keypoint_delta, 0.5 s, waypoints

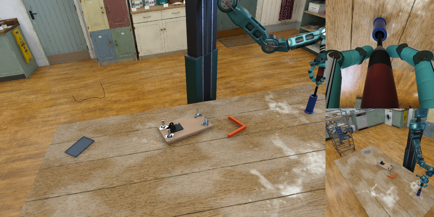R 798 654 1095, 0 100 0, 18 0 98, 24, tips 0 -20 151, 17 10 152, -18 10 152. Base. Camera 870, -6 56 82, 99 11 0

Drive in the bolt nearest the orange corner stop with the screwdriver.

R479459498503501515498501486t500521489i474485482m526483482 B500500500
